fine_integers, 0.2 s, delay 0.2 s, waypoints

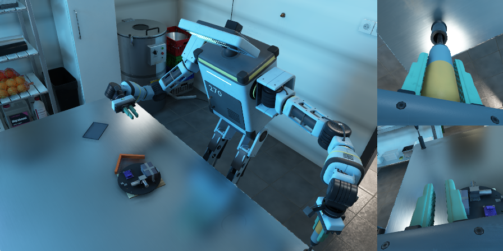R 530 -175 255, 0 98 -19, 100 0 0, 16. L 365 744 228, 1 -1 -100, -65 -76 0, 34. Base. Camera 1126 901 1113, -53 -60 -60, -77 63 5
53025,-17530,25523,-13521,-13465,-11155,1566,36526,74381,22835,29422,-10789,183,3379,0,0,0

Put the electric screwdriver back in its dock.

53029,-17516,25509,-13564,-13443,-11152,1566,36421,74287,18710,29368,-11011,216,0,1,32,-2
